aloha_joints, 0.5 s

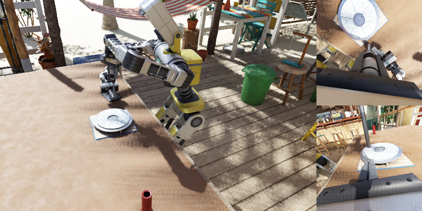R joints 64 53 -95 97 -14 49 -114, 383 -58 78, -15 97 -18, 99 16 6, 2. L joints 116 12 -95 94 -64 89 -61, 382 -15 244, 0 0 -100, 62 -78 0, 33. Torso joints 324. Base. Camera 498 1232 873, -25 -79 -55, -96 28 4
[2.029, 0.217, -1.655, 1.641, -1.124, 1.557, -1.070, 0.30, 1.125, 0.919, -1.654, 1.694, -0.236, 0.855, -1.994, 0.01, 0.324, 0.000, 0.000, 0.000]

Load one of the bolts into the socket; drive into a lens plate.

[2.032, 0.216, -1.652, 1.639, -1.122, 1.560, -1.070, 0.21, 1.094, 0.868, -1.641, 1.699, -0.183, 0.812, -1.979, 0.00, 0.324, 0.000, 0.000, 0.000]
